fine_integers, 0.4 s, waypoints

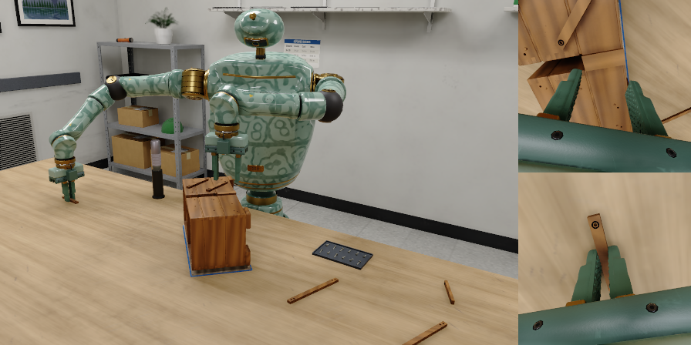R 283 -668 13, 0 0 -100, -89 46 0, 10. L 511 -21 220, 0 -1 -100, 1 100 -1, 50. Base. Camera 1657 259 626, -94 -15 -32, -17 99 2
28316,-66798,1317,16318,-26835,10,1013,51076,-2064,21989,225,31379,-82,5032,0,0,0

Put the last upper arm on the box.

29093,-64542,6525,16380,-26817,12,0,50333,1110,25081,219,31387,-76,5032,-8,-5,-2
